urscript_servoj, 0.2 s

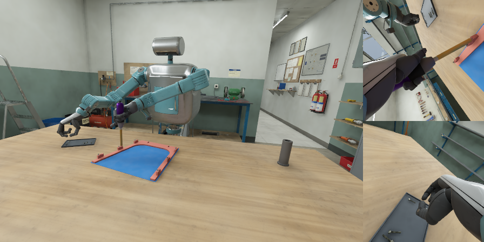R joints 54 25 -39 72 11 -71 79, 679 -279 33, 21 20 -96, 70 -71 1, 0, tips 18 37 107, 19 57 108, 6 43 74. L joints 96 20 -112 95 0 -54 28, 657 38 158, 88 32 -37, -33 94 3, 0, tips 65 -96 79, 21 -29 74, 5 -27 62. Torso joints 250. Base. Camera 1187 598 353, -89 -40 -24, -42 91 4
servoj([0.9378, 0.4324, -0.6759, 1.2575, 0.1912, -1.2403, 1.3762]) # right
rq_move(255) # right
set_thumb([0.018, 0.037, 0.107]) # right
set_index([0.019, 0.057, 0.108]) # right
set_middle([0.006, 0.043, 0.074]) # right
servoj([1.6815, 0.3485, -1.9582, 1.6637, 0.0012, -0.9448, 0.4843]) # left
rq_move(255) # left
set_thumb([0.065, -0.096, 0.079]) # left
set_index([0.021, -0.029, 0.074]) # left
set_middle([0.005, -0.027, 0.062]) # left
set_torso([0.250])
set_base([0.000, 0.000, 0.0000])

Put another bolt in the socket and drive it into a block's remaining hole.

servoj([0.9394, 0.4315, -0.6761, 1.2561, 0.1912, -1.2407, 1.3757]) # right
set_thumb([0.017, 0.037, 0.107]) # right
set_index([0.018, 0.057, 0.108]) # right
set_middle([0.006, 0.044, 0.073]) # right
servoj([1.5242, 0.3893, -1.7660, 1.6596, -0.0307, -0.9435, 0.2915]) # left
rq_move(254) # left
set_thumb([0.065, -0.095, 0.080]) # left
set_index([0.022, -0.030, 0.067]) # left
set_middle([0.006, -0.032, 0.057]) # left
